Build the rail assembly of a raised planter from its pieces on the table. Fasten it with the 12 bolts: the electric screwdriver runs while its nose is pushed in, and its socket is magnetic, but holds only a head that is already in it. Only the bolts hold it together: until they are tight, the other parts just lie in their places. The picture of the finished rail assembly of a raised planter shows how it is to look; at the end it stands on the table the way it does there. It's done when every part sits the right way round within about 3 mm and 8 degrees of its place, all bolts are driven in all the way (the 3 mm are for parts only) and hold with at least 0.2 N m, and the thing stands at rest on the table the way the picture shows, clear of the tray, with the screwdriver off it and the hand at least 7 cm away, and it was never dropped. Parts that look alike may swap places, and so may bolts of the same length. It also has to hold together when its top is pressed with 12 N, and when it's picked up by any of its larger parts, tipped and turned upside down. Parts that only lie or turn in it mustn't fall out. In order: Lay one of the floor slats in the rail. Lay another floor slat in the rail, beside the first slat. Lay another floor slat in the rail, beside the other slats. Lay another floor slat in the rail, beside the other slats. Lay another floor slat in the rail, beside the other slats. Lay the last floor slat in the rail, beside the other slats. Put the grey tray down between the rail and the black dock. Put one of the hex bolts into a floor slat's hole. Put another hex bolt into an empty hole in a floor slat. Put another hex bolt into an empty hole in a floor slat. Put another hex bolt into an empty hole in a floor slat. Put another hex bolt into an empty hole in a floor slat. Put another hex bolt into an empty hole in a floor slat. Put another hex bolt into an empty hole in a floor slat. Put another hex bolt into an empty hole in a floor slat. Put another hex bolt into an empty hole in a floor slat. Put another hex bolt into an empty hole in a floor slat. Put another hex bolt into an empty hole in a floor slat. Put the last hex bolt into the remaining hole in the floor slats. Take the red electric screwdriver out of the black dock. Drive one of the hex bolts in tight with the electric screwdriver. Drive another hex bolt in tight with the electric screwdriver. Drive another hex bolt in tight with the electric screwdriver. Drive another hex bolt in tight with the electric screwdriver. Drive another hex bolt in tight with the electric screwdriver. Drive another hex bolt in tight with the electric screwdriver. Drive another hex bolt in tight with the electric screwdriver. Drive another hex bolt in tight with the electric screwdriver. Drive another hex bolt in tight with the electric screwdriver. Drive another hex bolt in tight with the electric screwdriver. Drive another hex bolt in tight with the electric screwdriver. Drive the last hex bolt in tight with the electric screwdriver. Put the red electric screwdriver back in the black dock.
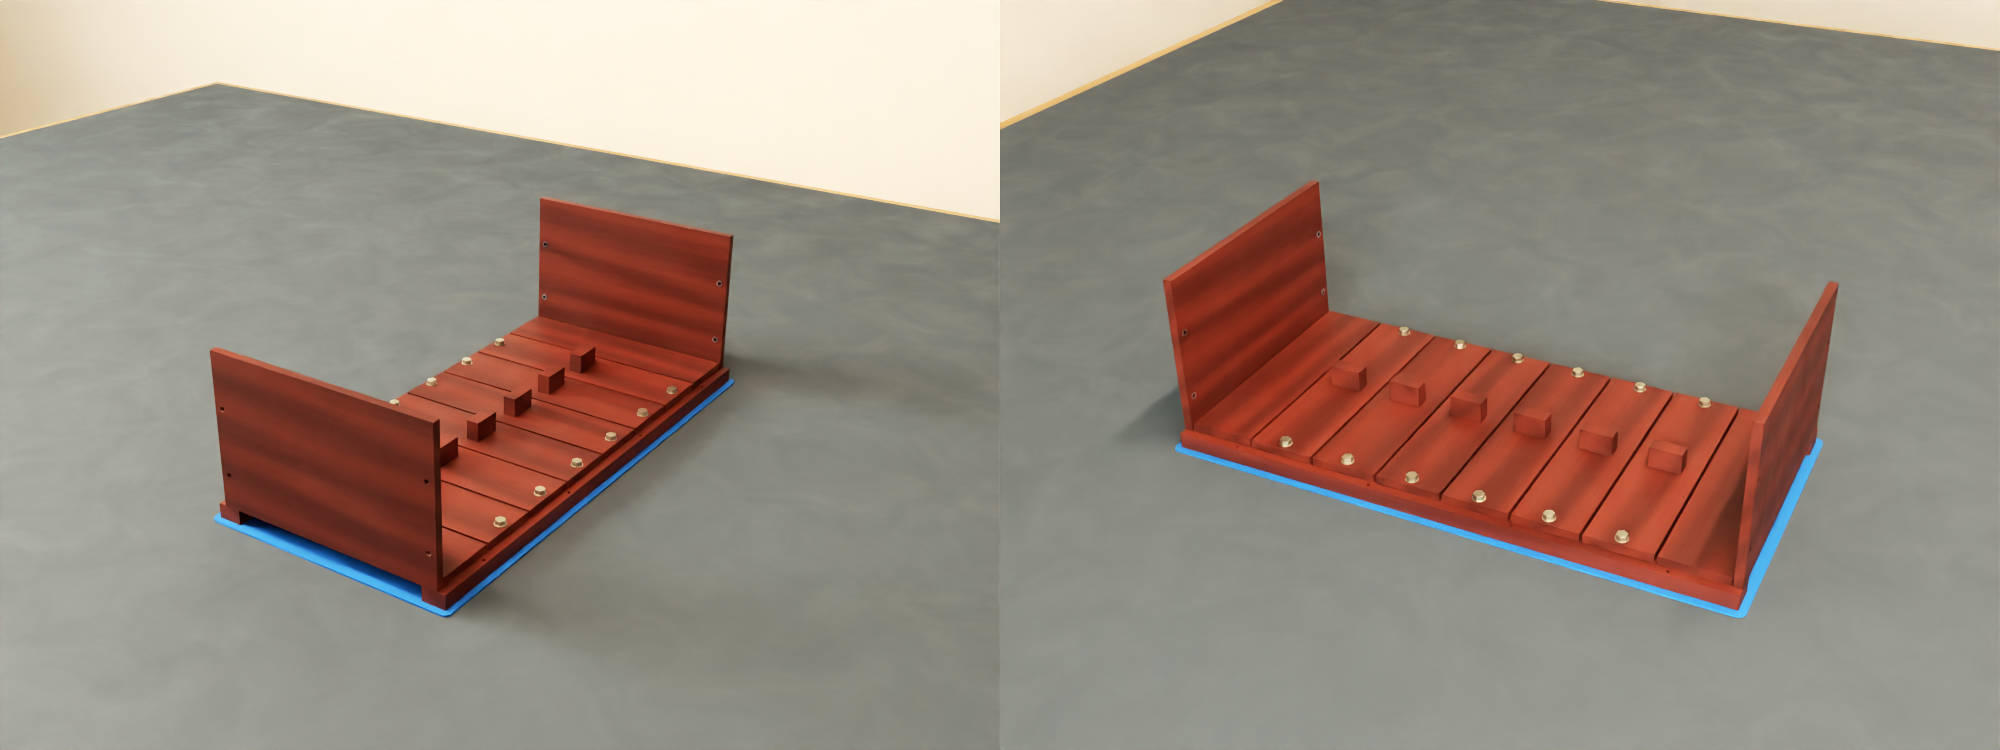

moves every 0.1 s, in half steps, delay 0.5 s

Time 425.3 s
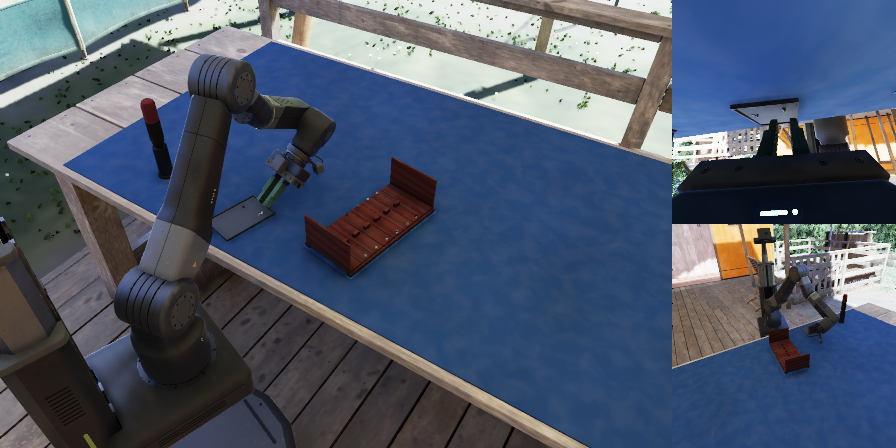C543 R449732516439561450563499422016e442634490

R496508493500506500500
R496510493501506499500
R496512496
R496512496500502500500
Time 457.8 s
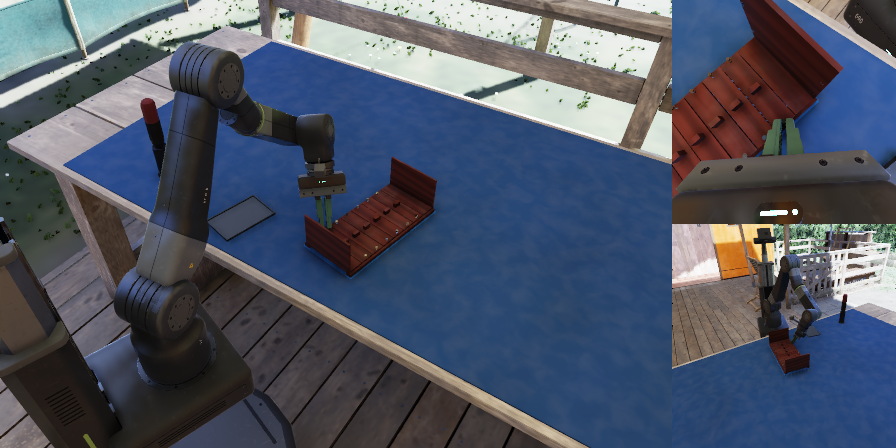C543 R489735496506588454401501487006e440620474

R499498499500500500514
R499498499500500500505
hold
hold
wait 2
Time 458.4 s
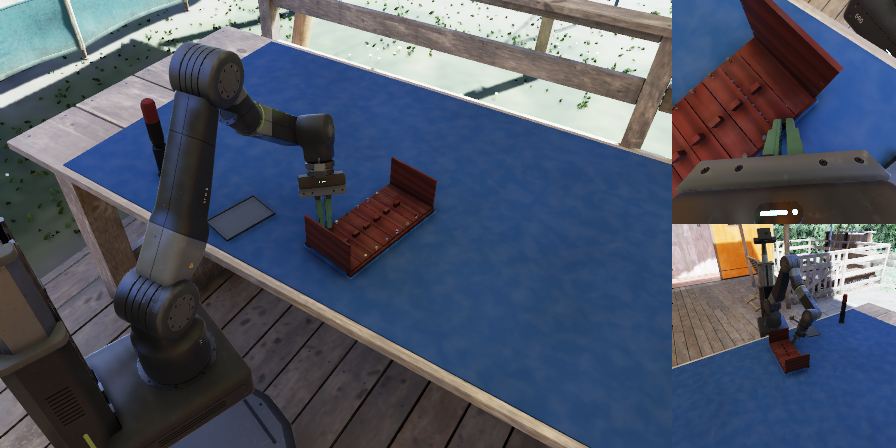C543 R489735496506588454401501487006e440620474

R500496497
R499480499502494504500
R497458500502486507500
R490434504502474513500
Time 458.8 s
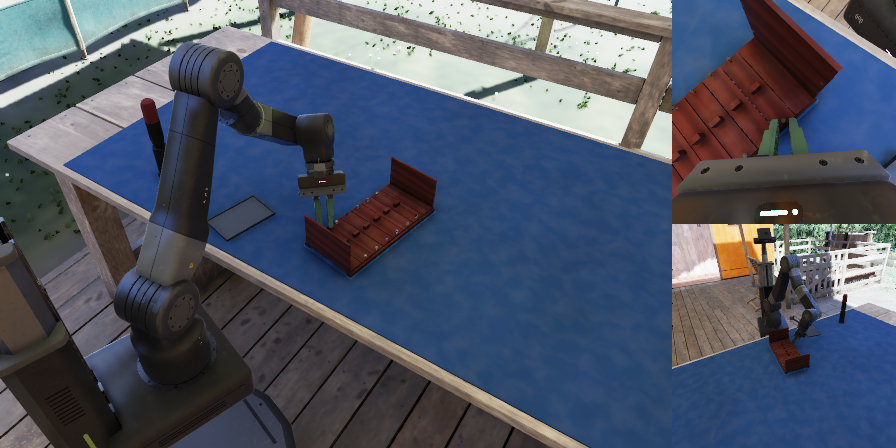C543 R489735497506588454401501487011e440620474

R479418510503464520500
R466420518505458521500
R455432524505456521540
R444448530505454521540
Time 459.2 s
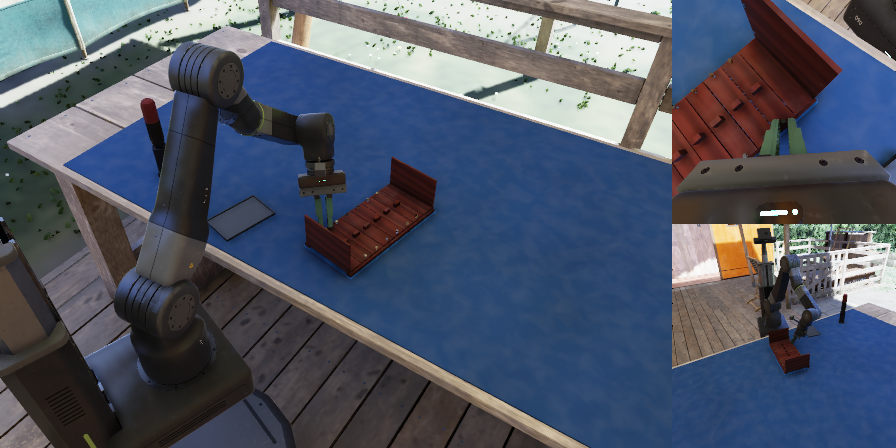C543 R489733497506589454401499486011e439620473

R436458533505454521540
R431464534505454521540
R432466537505454521532
R430466538506454520500
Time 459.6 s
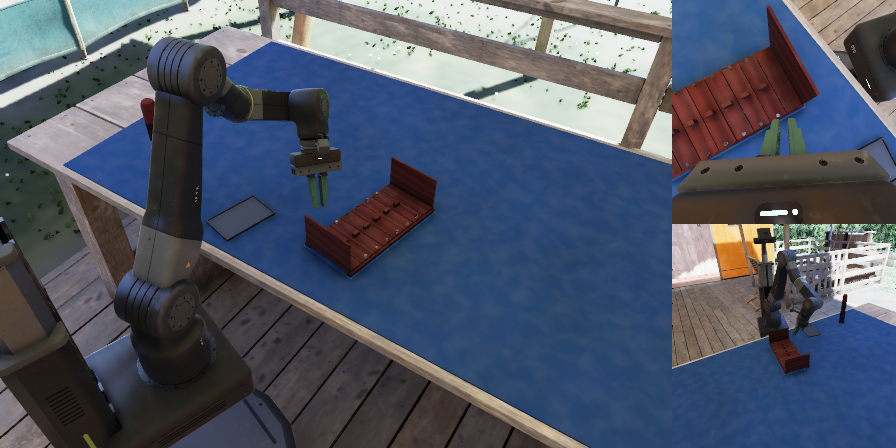C543 R485718499506590457408488462011e433613465

R430466538505454518500
R430464536506454517500
R432466537506454517500
R432464537506454517500
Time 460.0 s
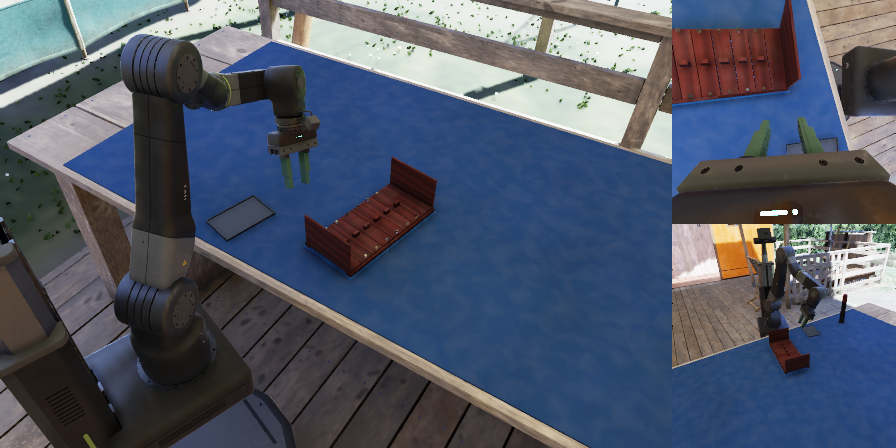C543 R471708506506593462430477432049e425610460

R430466538506454517500
R429466537505452515500
R432466537506452514500
R433464535506454514500
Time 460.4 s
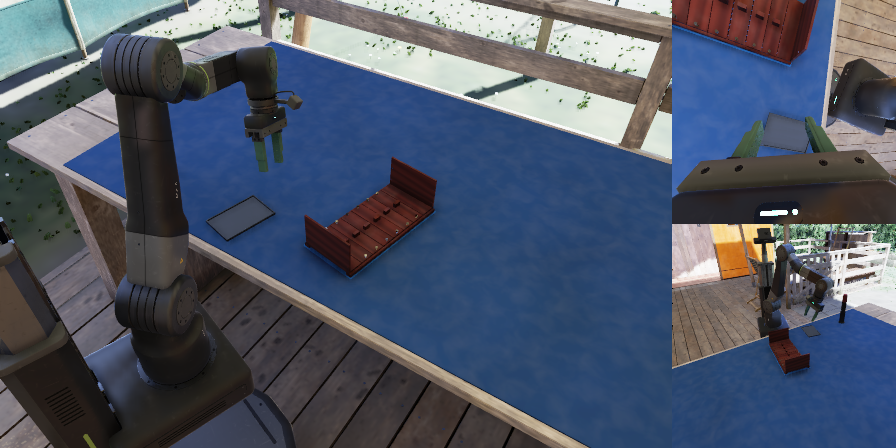C543 R454699516505595469466472410060e417607456

R433464535506452514500
R432466537506452514500
R432466537507452513500
R432466537506452511500
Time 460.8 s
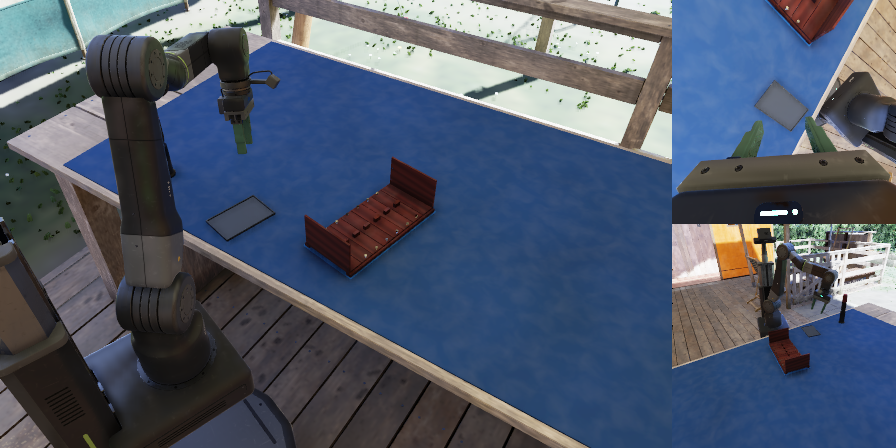C543 R441693524505596473499473404060e413607455

R432468537506452511500
R432468537507452510500
R433466535507452510500
R432466537506450508500
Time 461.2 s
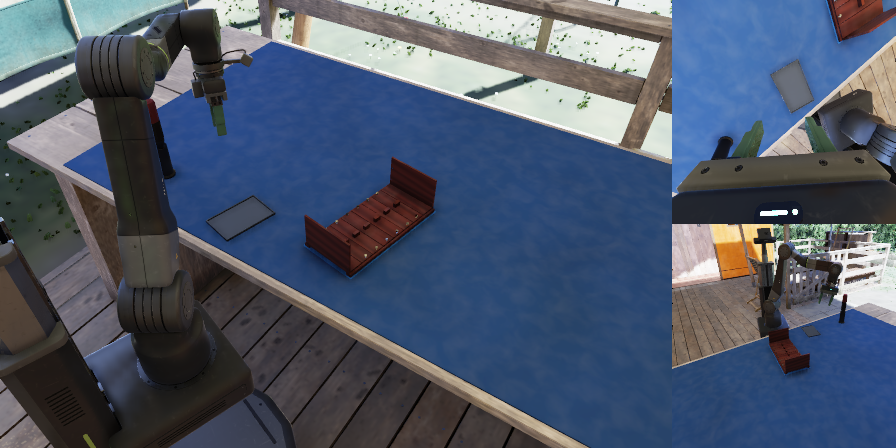C543 R426685532504598479536479409060e409607455

R432466537507450507500
R432466537507452507500
R433466538507452507500
R439474535506452506500
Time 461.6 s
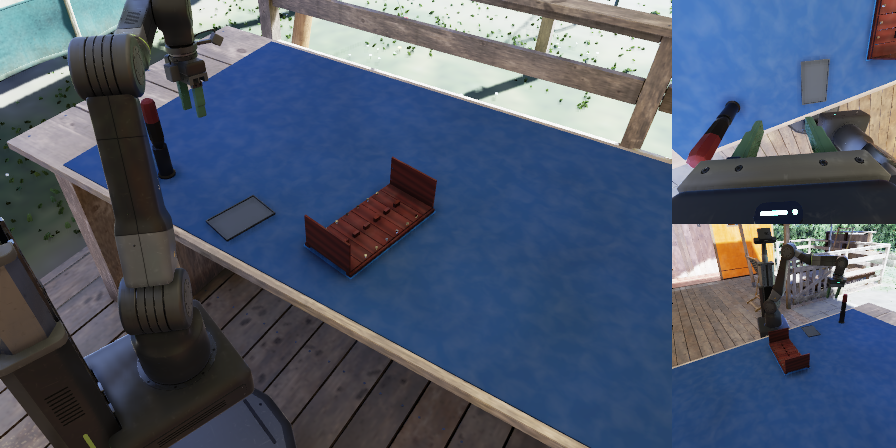C543 R408677542503599485572487431060e403608459

R444484530507454504500
R455498524507458504500
R466510518507460504500
R479524513506464503500
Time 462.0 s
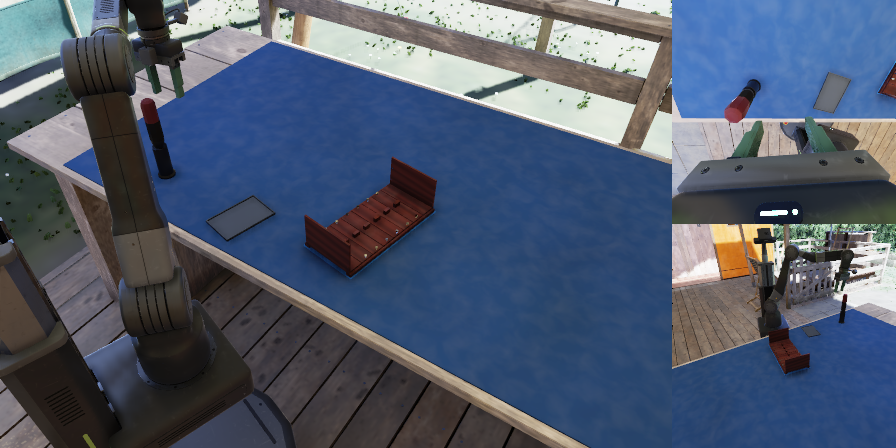C543 R395671550503599490591493458060e399610462

R486532509504468501500
R492536506504472501500
R496532502504480501500
R501518499503490500500
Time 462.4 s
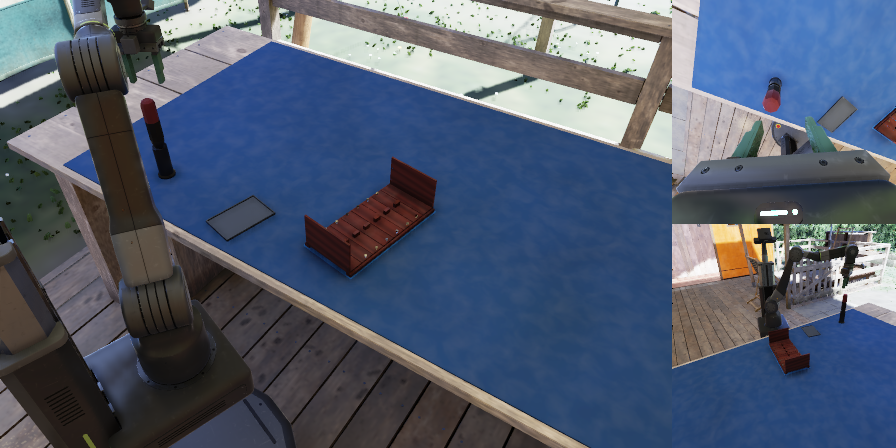C543 R383668557502600495600497492060e394613467

R501504499501496501500
hold
hold
hold
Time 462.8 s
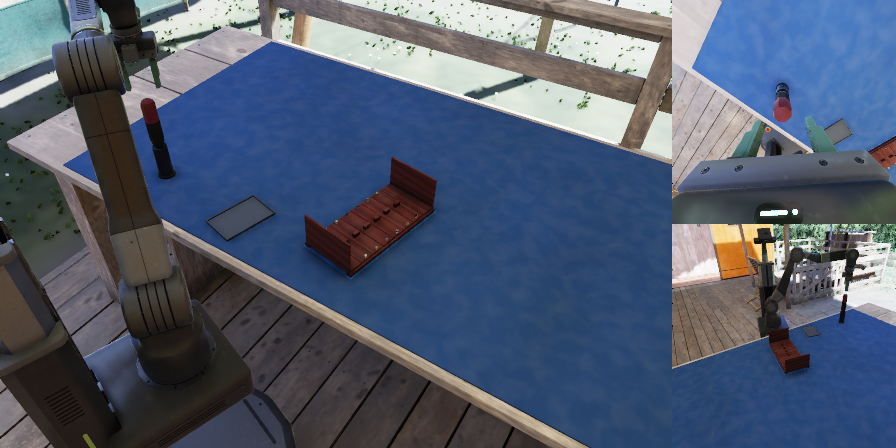C543 R379675559501600499598499519060e393613468

hold
hold
hold
hold
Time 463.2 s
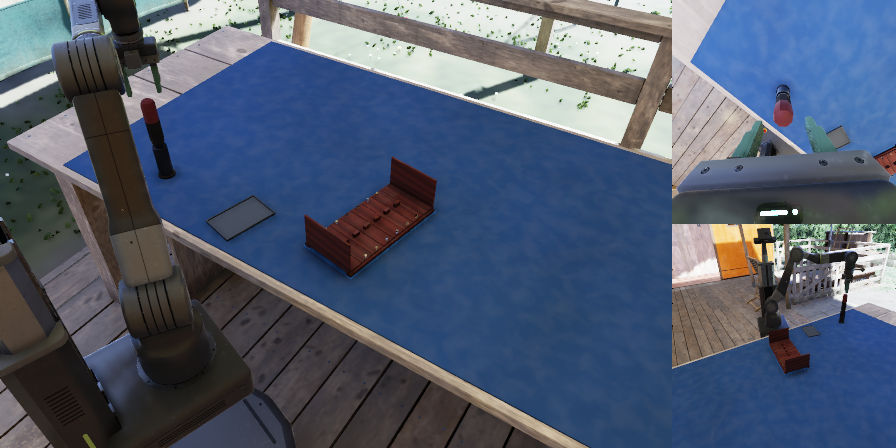C543 R379677559501600500598499522060e393613467

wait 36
R501502499500502500490
R500512497500506500500
R500526497500512500500
R499538499499516501500
R499546499499518501500
R499556499500514500500
R500562497500508500500
R501556496
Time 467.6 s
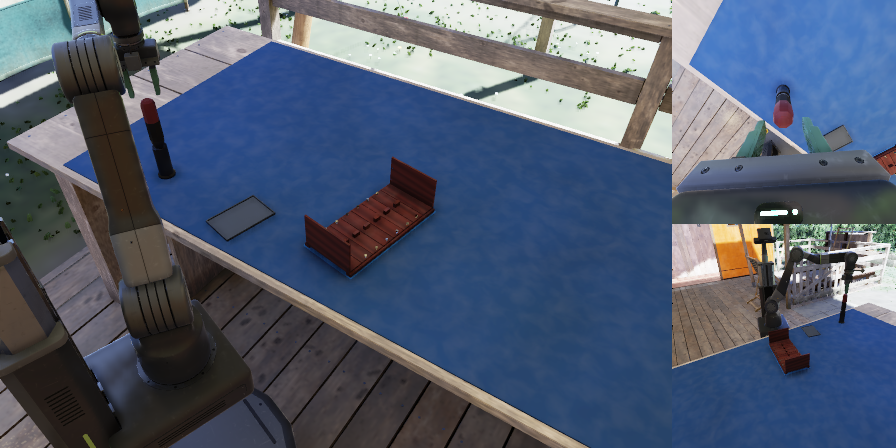C543 R379679559501600500598499519050e393613467

R503544497
R501532499
R501522499
R500510497
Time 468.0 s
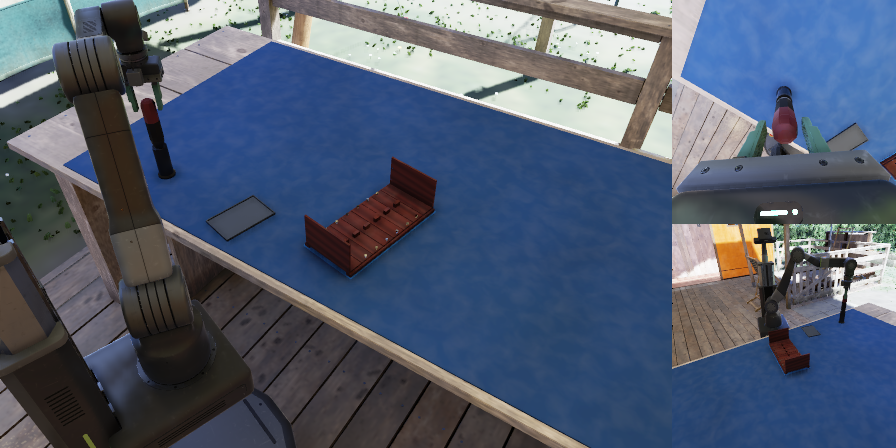C543 R378690559501600499600500507050e393614469

hold
hold
R501498499500500500460
R501498499500500500460
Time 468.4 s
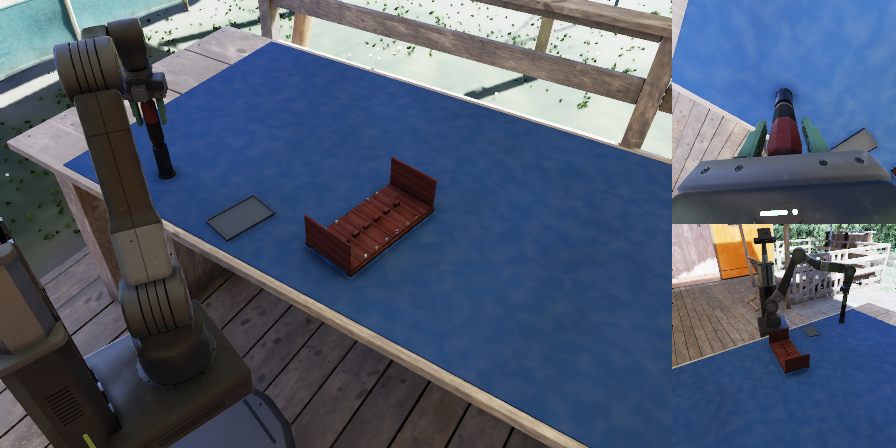C543 R378699559500600499600500507050e392615471

R501498499500500500460
hold
R501500499500500500460
R499500499500500500466
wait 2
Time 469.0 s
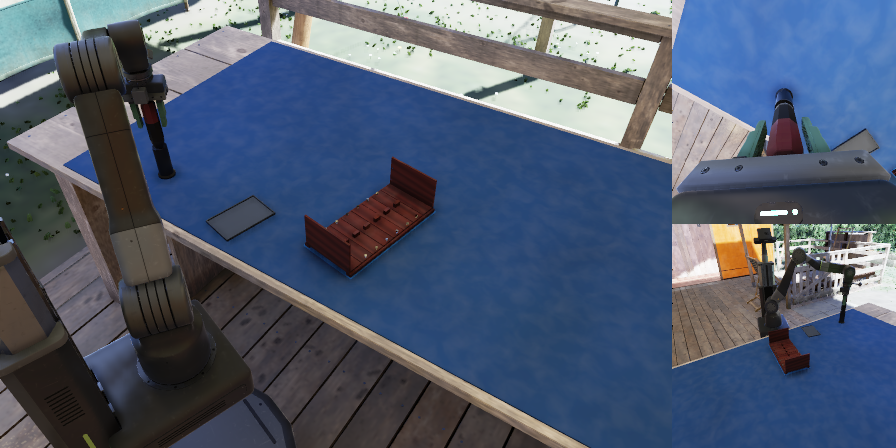C543 R378700559500600499600500507050e392615471

hold
hold
hold
hold
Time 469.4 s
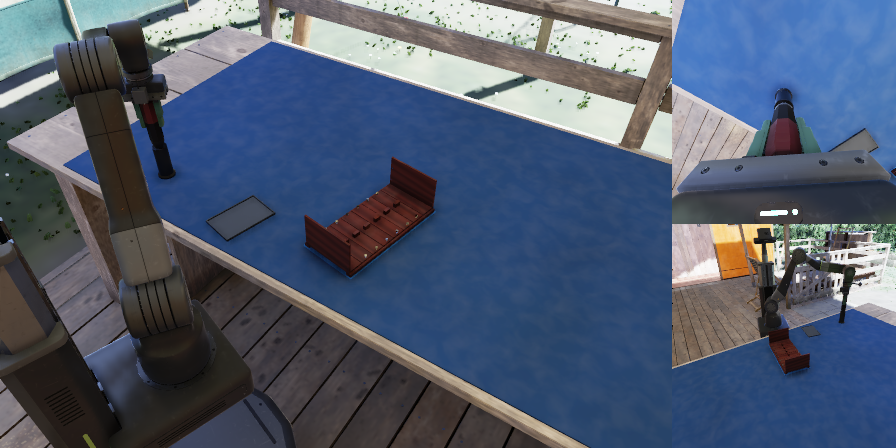C543 R378700559501600499600499507034e392615471

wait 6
R501492499
R500472497501504501500
R499442499501508501500
R501410499500510500500
R501394499500512500500
R503388497501516501500
R510392496500520500500
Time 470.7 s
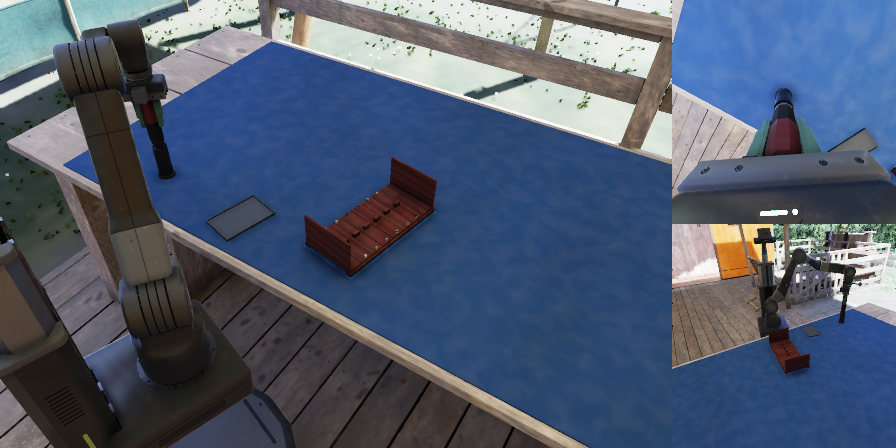C543 R378699559501600499600499506034e392615471

R527400487500526500500
R542420476501532499500
R556450465501536499500
R566478460500538500500
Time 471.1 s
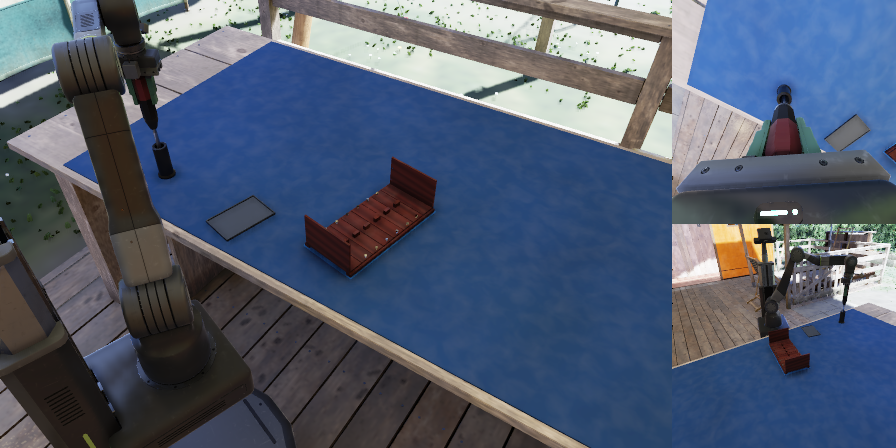C543 R378680559500600499600500498034e393614468

R570494459500538500500
R573502459500538500500
R571504457500538500500
R571502457500538500500
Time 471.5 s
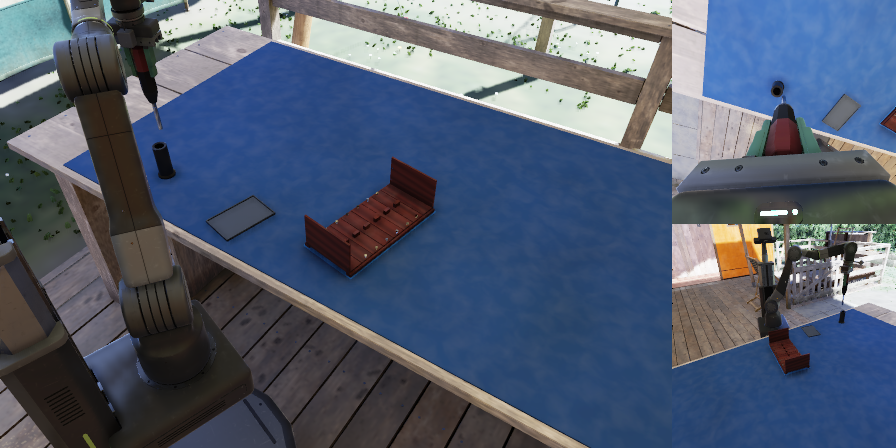C543 R385662556501600499597499476034e395611464

R570502456500538500500
R570502456501538499500
R573502456501538499500
R573502456500538500500
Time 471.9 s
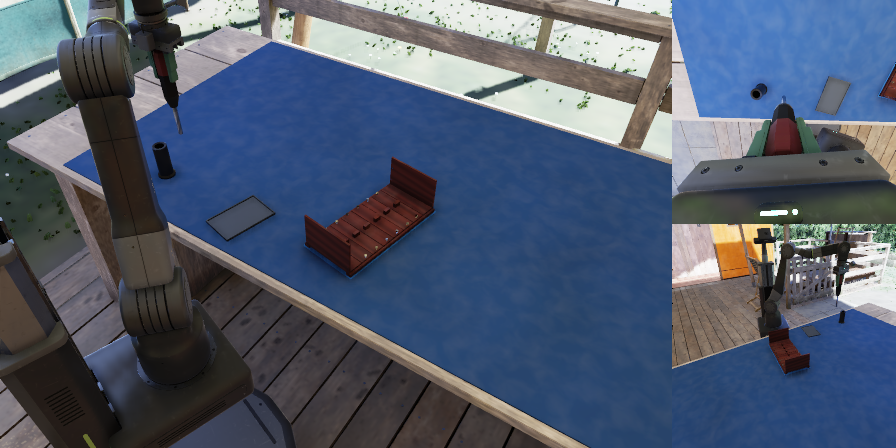C543 R400661547500600499586500449034e402607455

R573502456500538500500
R571502457500536500500
R571502457500536500500
R571502457499538499500
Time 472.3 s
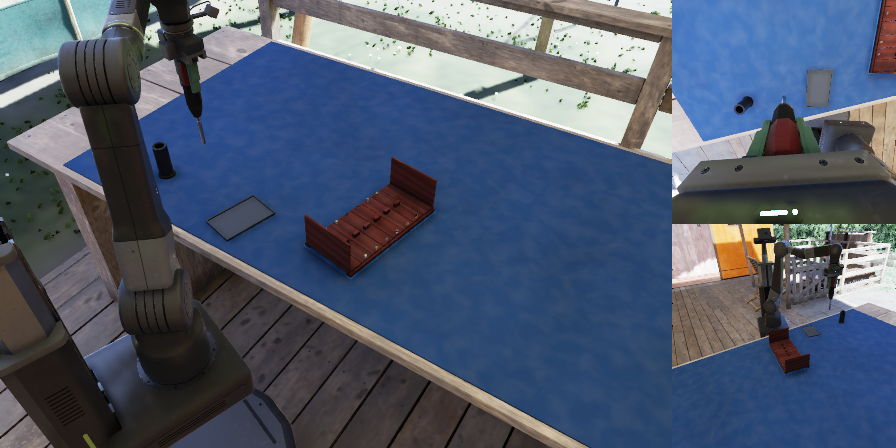C543 R415663538500600500568500427034e407604446

R571502457499538499500
R571504457500538500500
R571504457501538499500
R571504457501538499500
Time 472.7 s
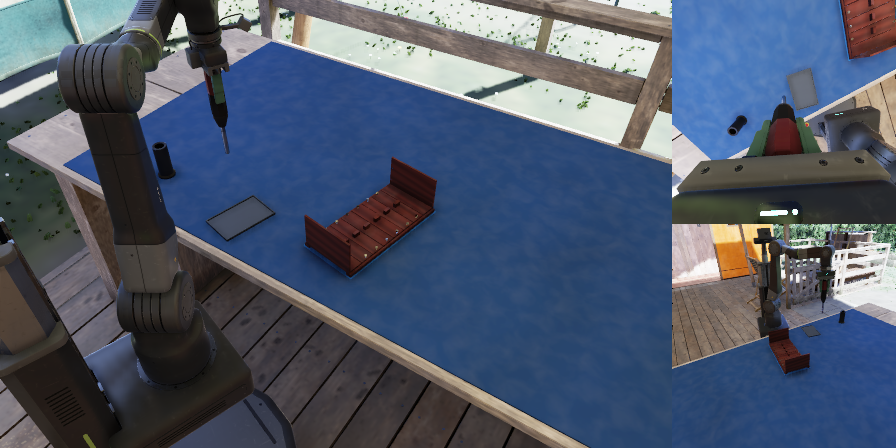C543 R431664529500600500545501410034e410602438

R571504457500538500500
R571504457500538500500
R571502457499538499500
R571502457499538499500
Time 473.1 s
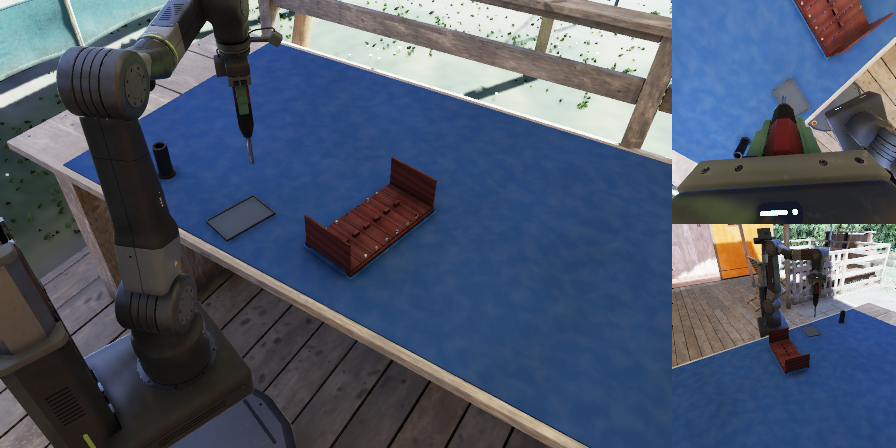C543 R447666520500600500517500401034e412602434

R573502459500538500500
R570504459500536500500
R566508460500536500500
R559514465500536500500
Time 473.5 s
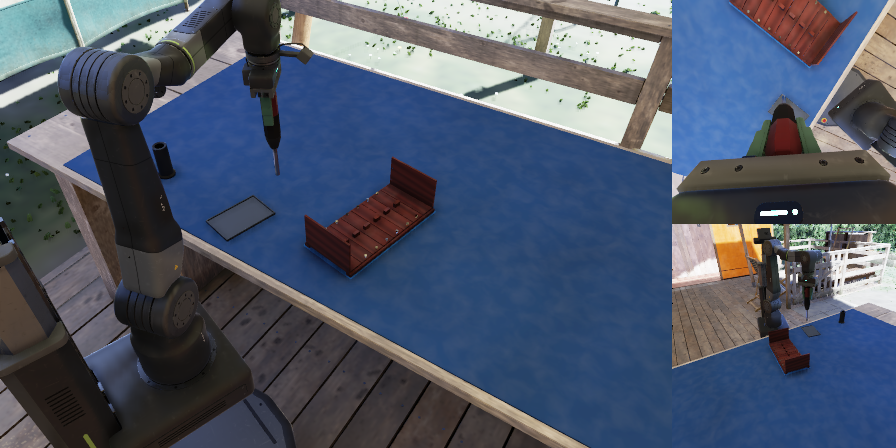C543 R463667510500600501488501401034e414601431

R547524471499534499500
R535534478499532499500
R524544487500528500500
R514548491500526500500
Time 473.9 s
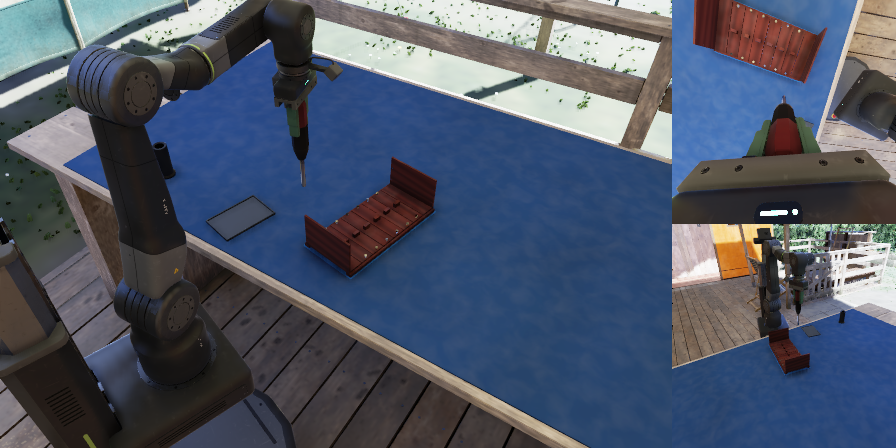C543 R478669501500600501460500408034e417602432

R506542494500520500500
R501528496500514500500
R500512497
R499500499
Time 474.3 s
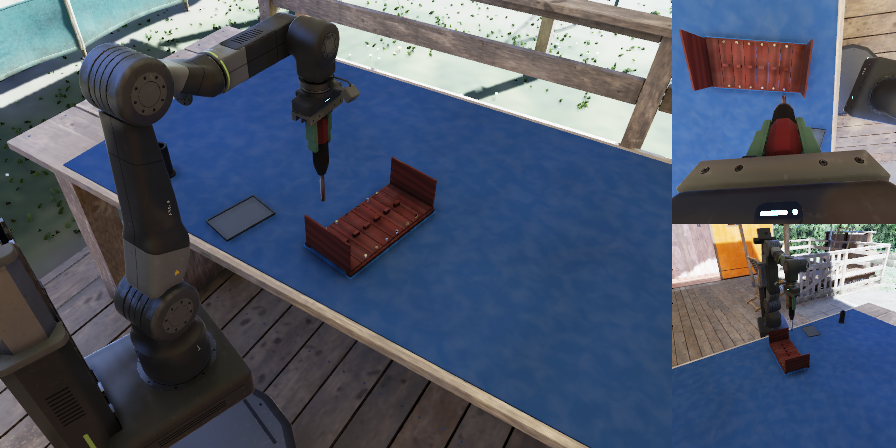C543 R488676496500600500438500421034e420602434

hold
hold
hold
hold
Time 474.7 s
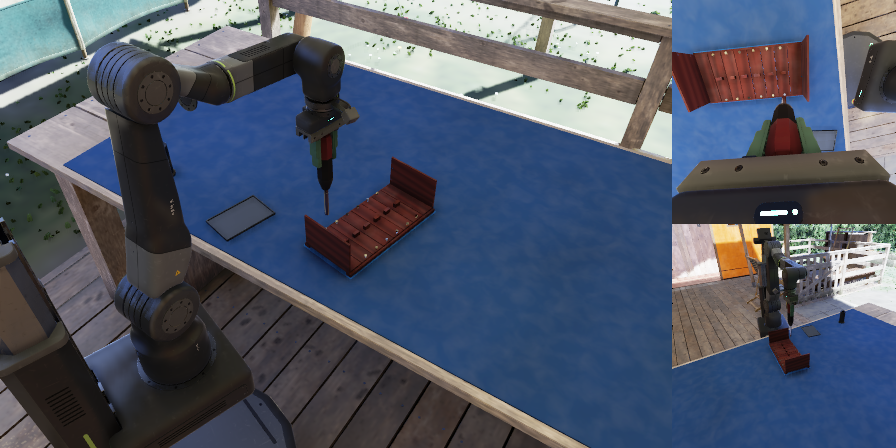C543 R490684495500600500428500430034e422603435

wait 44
R499502499
R497510500
R496520502
R496528502
R496530502
R497524500
R499512499
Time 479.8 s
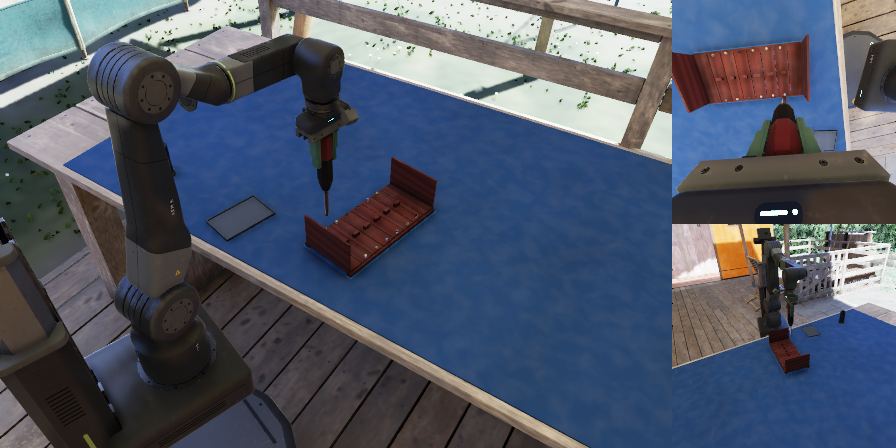C543 R490685495500600500428500430034e422603436

R499504499
R499498499
hold
hold
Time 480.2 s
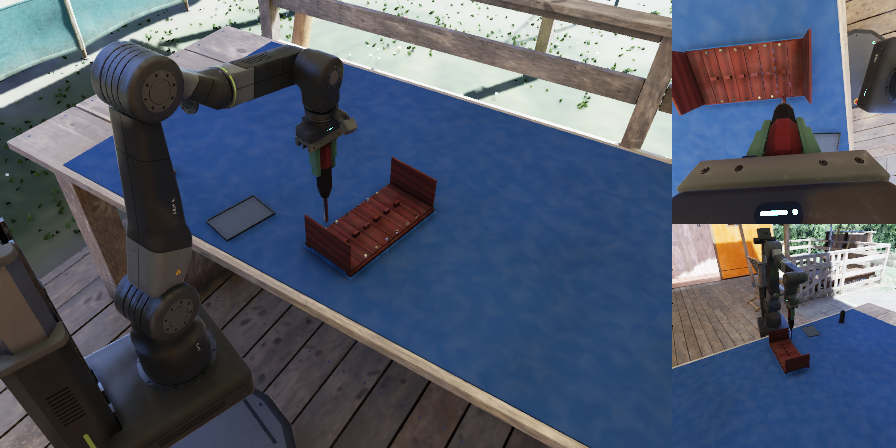C543 R489691496500600500428500430034e423603437

hold
hold
hold
hold
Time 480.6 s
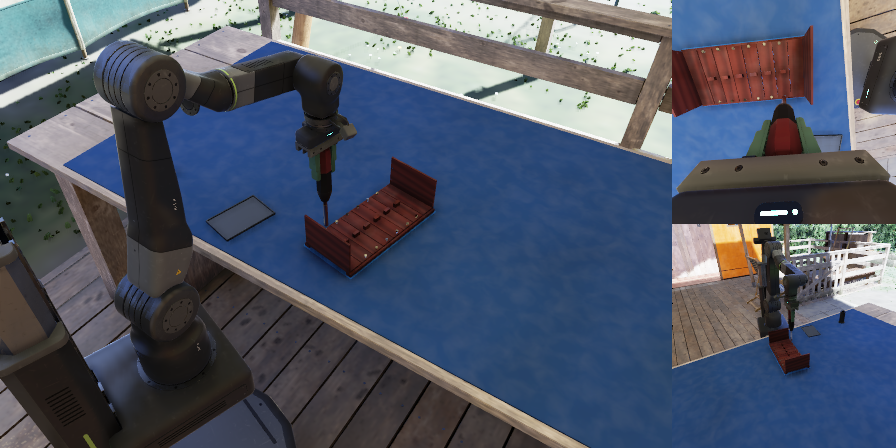C543 R489693496500600500428500430034e424603438

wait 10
R499500499
R497504497
R497504497
R498504496
R500504497
R499504499
R499504499
R499504499
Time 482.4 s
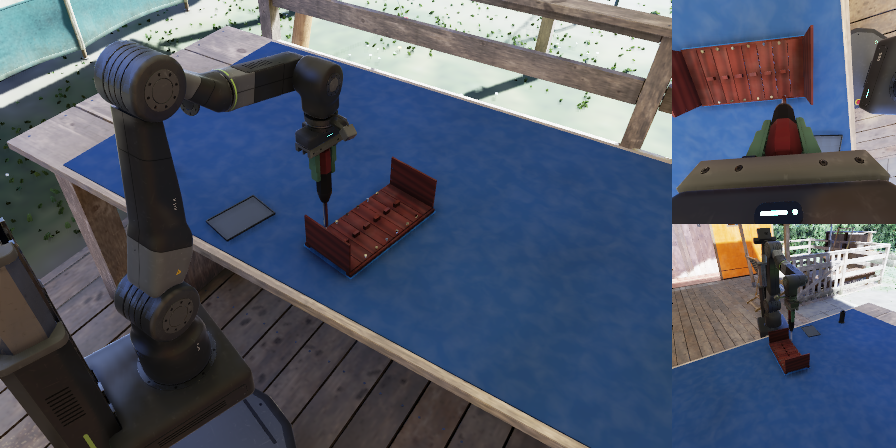C543 R489694496500600500428500430034e424603438

R499506499
R499506499
R499506499
R499506499
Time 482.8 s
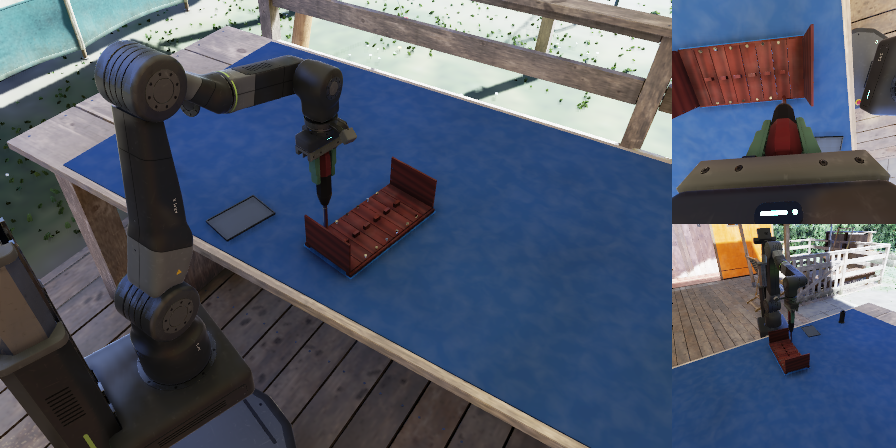C543 R489696496500600500428500430034e424603438

R499506499
R499506499
R500508500
hold
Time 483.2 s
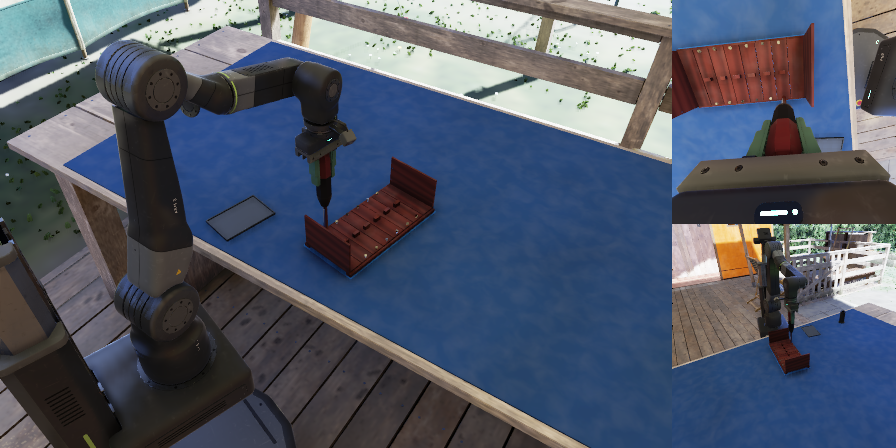C543 R489697495500600500428500430034e424603438

hold
R499506499
hold
R499508499
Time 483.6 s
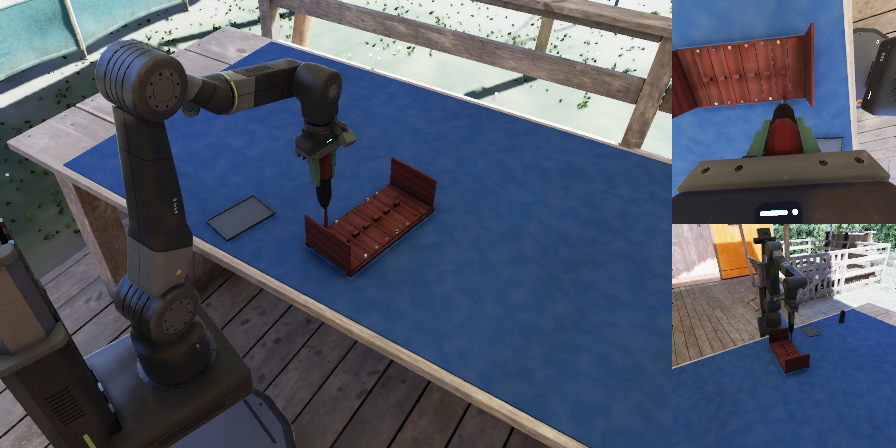C543 R489697495500600500428501430034e424603438

hold
hold
hold
hold
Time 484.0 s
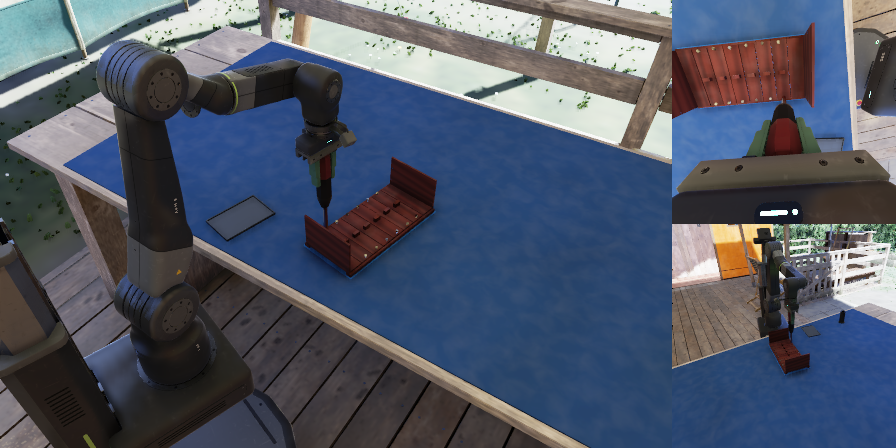C543 R489698495500600500428500430034e424603439

hold
hold
hold
R499508499
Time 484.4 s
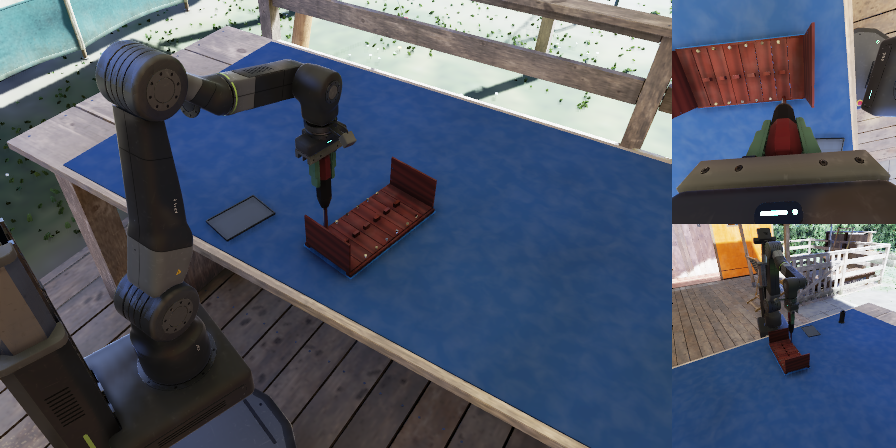C543 R489698495500600500428501430034e424603439

hold
hold
hold
hold
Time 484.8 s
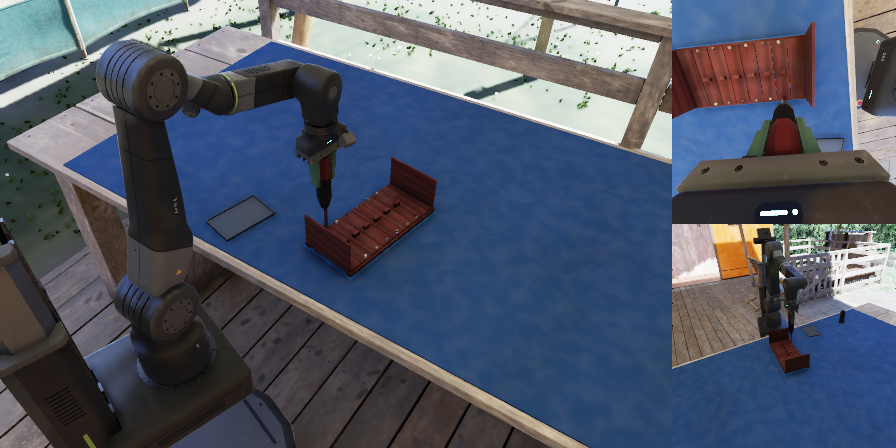C543 R489698495500600500428500430034e424603439

R500508500
hold
hold
hold
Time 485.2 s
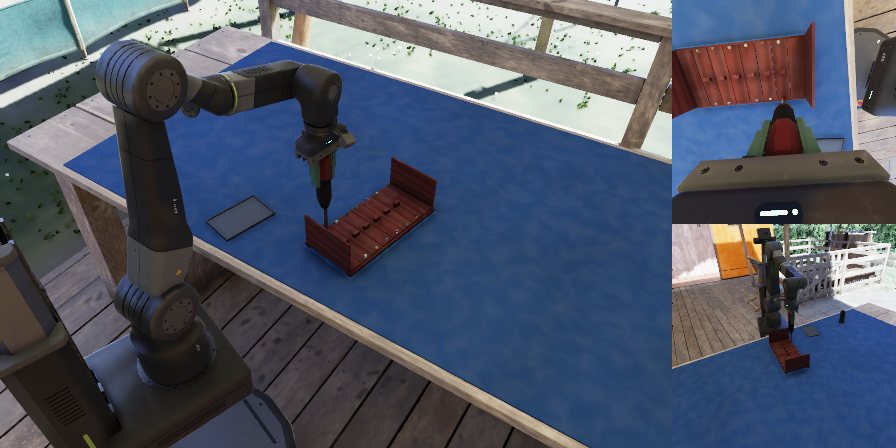C543 R489698495500600500428501430034e424603439

R499508499
hold
hold
hold
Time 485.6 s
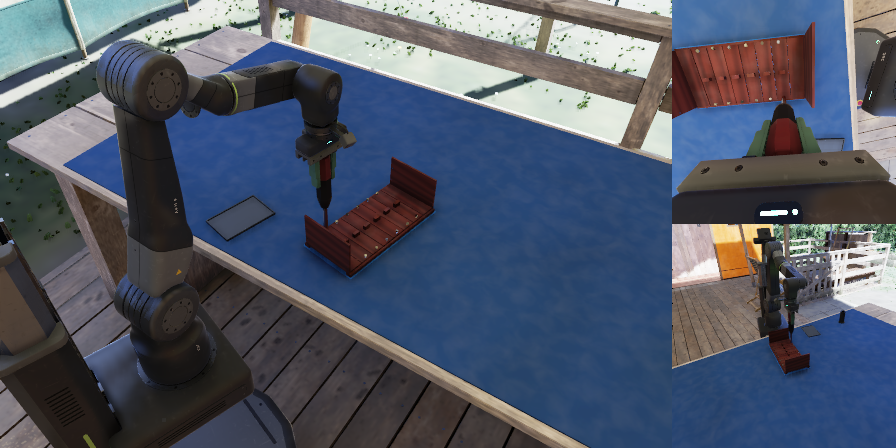C543 R489698495500600500428500430034e424604439

hold
R500508500
hold
R499508499
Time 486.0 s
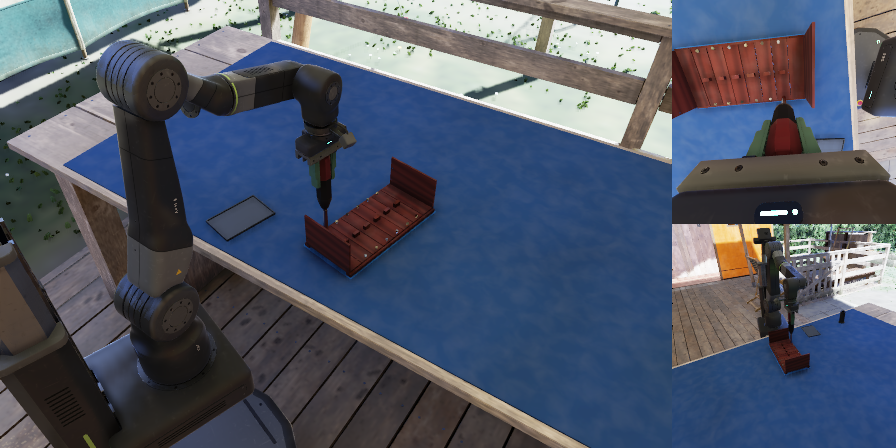C543 R489698495500600500428501430034e424604439

hold
hold
hold
hold
